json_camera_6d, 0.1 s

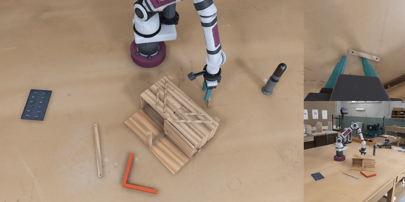R 237 -35 1252, 1 50 87, 10 86 -50, 40. Camera 1090, -1 -49 -87
{"arm": {"position": [0.237, -0.035, 1.252], "rotation": [0.995, -0.090, 0.037, 0.096, 0.863, -0.495], "gripper": 0.040}}

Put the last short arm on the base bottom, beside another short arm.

{"arm": {"position": [0.236, -0.034, 1.251], "rotation": [0.968, -0.224, 0.113, 0.250, 0.839, -0.483], "gripper": 0.040}}
